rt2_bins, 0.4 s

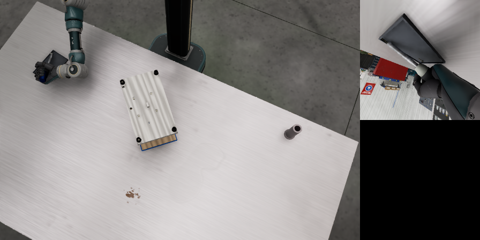R 594 -401 87, 19 -90 39, 39 -29 -87, 0, tips 35 64 102, 20 38 67, 5 37 67, -9 33 61, -22 32 59. Base. Camera 885 477 1310, -28 -13 -95, -44 90 1

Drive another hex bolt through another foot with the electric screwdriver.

0 127 128 131 128 128 128 255 128 128 128 128 128 128 128 128 128 128 128 129 128 128 127 128 128 128
